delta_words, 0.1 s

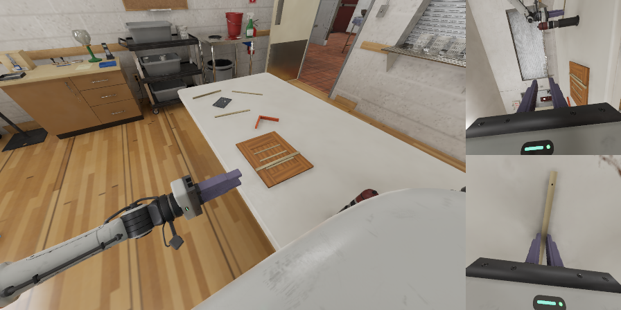R 665 572 207, 0 100 0, -94 0 34, 13. L 10 368 262, 88 1 47, 0 100 -1, 30. Base. Head -28 46. Camera 585, 0 72 69, 100 0 0

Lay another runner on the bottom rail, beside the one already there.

R up 2 close 13 L right 0
